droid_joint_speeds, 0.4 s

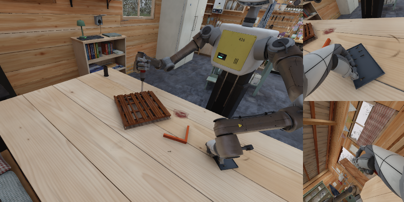R joints 32 29 -6 85 137 -54 2, 668 -118 341, -32 92 24, 90 22 37, 0, tips 25 81 121, 25 86 103, 6 46 78, -12 38 72. L joints 51 52 -62 75 103 -89 -81, 558 357 5, -22 28 -94, 45 88 16, 0, tips 18 -41 122, 20 -60 122, 7 -47 80, -11 -43 71. Torso joints 730. Base. Camera 1104 475 605, -50 -65 -57, -83 55 9

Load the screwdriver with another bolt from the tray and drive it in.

[0.00, 0.00, 0.00, 0.00, 0.00, 0.00, 0.00, 1.00, 0.000, 0.000, 0.000, 0.000, 0.000, 0.000, 0.000, 0.000, 0.000, 0.000, 0.000, 0.000, 0.01, -0.01, 0.01, -0.08, 0.00, -0.03, -0.07, 1.00, 0.000, 0.000, 0.000, 0.000, -0.006, 0.004, 0.000, 0.000, 0.000, 0.000, 0.000, 0.000, 0.000, 0.000, 0.000, 0.000]
